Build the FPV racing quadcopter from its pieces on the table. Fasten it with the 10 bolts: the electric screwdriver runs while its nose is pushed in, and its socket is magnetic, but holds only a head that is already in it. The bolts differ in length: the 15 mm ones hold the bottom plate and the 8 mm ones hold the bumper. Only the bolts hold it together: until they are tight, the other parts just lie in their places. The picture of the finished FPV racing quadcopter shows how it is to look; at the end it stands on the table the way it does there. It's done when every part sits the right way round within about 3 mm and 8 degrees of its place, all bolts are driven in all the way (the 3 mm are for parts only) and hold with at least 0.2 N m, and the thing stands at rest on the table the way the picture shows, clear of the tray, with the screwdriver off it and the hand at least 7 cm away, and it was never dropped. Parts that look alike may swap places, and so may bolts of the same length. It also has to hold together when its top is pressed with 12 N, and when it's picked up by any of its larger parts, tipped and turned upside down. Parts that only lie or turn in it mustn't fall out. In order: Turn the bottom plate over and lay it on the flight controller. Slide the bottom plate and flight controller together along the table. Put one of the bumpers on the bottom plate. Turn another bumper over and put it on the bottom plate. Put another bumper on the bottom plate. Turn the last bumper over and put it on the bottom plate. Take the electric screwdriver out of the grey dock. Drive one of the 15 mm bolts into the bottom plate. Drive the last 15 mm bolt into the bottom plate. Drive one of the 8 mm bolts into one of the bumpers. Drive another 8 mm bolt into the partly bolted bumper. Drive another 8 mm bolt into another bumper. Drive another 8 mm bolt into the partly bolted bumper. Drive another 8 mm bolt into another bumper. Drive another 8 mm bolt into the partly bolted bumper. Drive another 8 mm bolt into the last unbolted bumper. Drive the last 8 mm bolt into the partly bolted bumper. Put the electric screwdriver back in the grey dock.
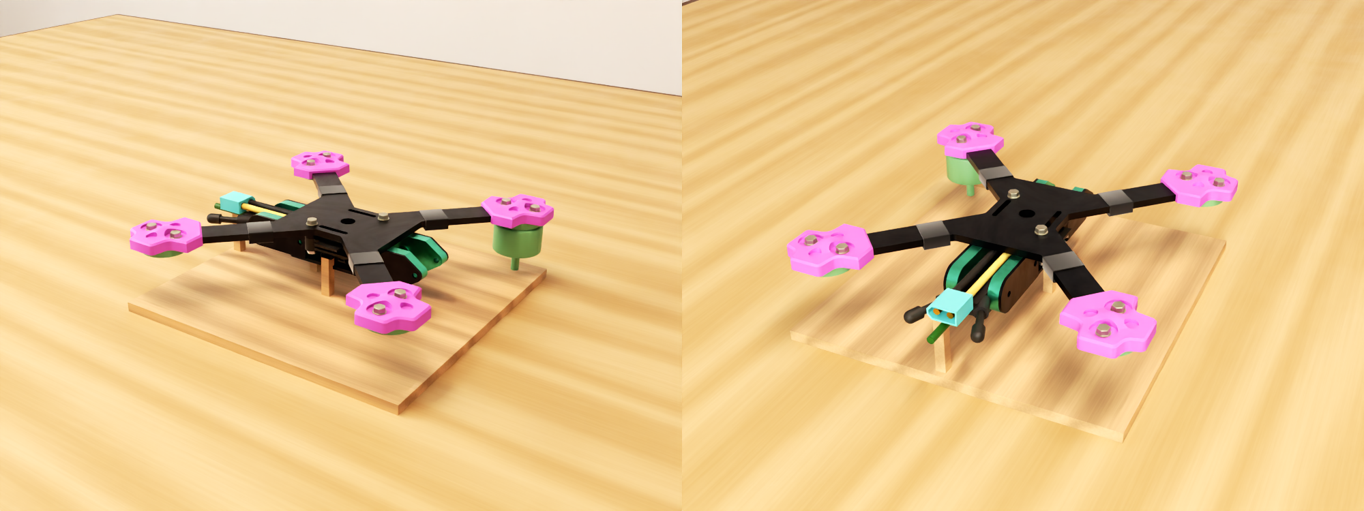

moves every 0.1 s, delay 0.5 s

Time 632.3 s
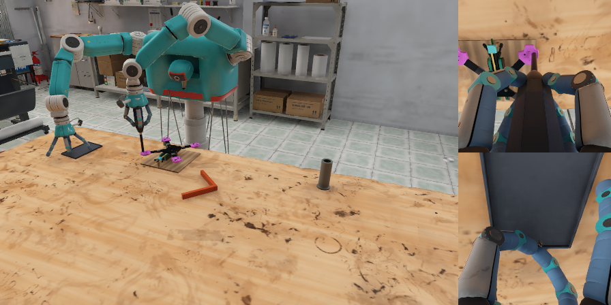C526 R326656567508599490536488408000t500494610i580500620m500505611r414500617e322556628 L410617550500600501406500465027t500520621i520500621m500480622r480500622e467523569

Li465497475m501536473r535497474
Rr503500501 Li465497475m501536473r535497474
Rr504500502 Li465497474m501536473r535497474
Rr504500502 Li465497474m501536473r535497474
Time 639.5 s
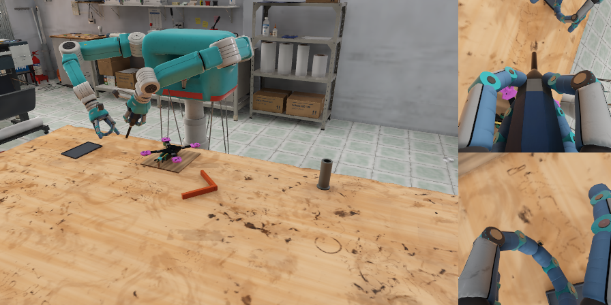C526 R370640576550581468413547484000t500495610i576500622m500506611r425500622e311567651 L406610546456578544440438550027t500520621i520500622m500480622r480500622e495550547

R510498503482478508500 L493498501498511509500i465497475r535497474
R508498502487484505500 L492498502498510509500i465497475r535497474
R504498501492490503500 L493499504497509509500i465497475r535497474
L496500509498508508500i465497475r535497474
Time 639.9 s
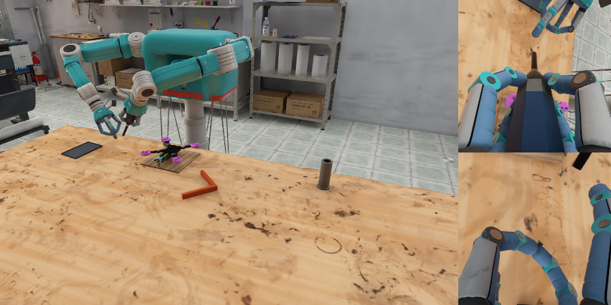C526 R376639578554577466425525438000t500495610i575500622m500506611r425500622e311570652 L403610546454574549458433561027t500520621i520500622m500480622r480500622e492555548

R501499501499499501500 L499503514499505505500i465497475r535497474e502503500
L501506519499503502500i465497475r535497474
L503505520499501501500i465497475r535497474
L504505517i465497475r535497474
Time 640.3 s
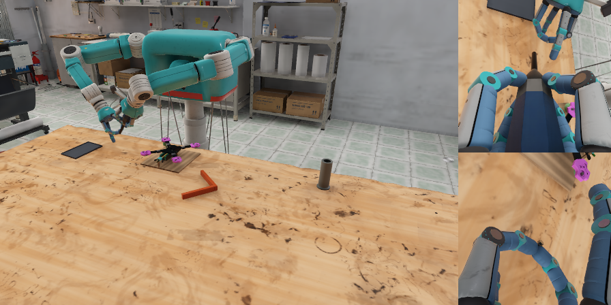C526 R379639578557574465445502416000t500495610i575500622m500506611r425500622e311571652 L399610547452569554477431569027t500520621i520500622m500480622r480500622e489560549

L503501511i465497475r535497474
Li465497475r535497474
Li465497475r535497474
Li465497475r535497474
